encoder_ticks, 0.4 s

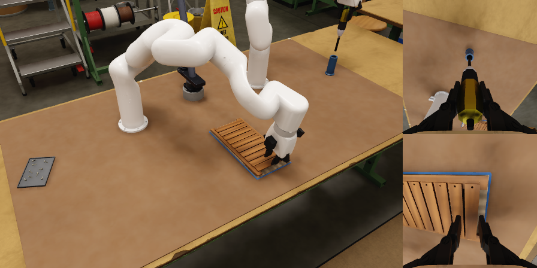R joints 30 47 1 76 6 69 -62, 567 7 57, -22 0 -98, 98 2 -22, 31. L joints -49 -15 -20 118 -5 77 35, 186 718 312, 1 0 -100, 98 22 1, 33. Camera 1214 -668 900, -67 39 -64, 51 86 -1
2391,2580,2065,2908,2117,2831,1338,31,1489,1876,1819,3388,1988,2919,2449,33

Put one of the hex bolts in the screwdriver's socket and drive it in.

2413,2561,2059,2945,2103,2779,1359,7,1489,1876,1820,3387,1988,2920,2450,0
